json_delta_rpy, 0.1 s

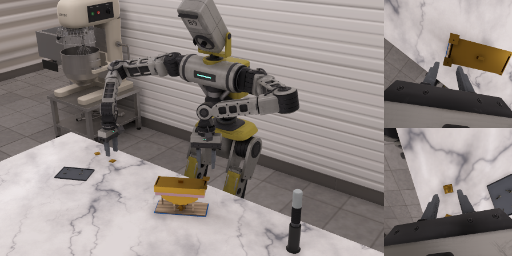R 378 -337 51, 0 1 -100, 99 16 0, 44. L 401 229 176, 14 10 -98, 51 -86 -2, 42. Base. Camera 1642 1181 1031, -71 -58 -41, -63 78 -2

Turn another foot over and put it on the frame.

{"right": {"position": {"x": 0.0, "y": 0.0, "z": -5.0}}}
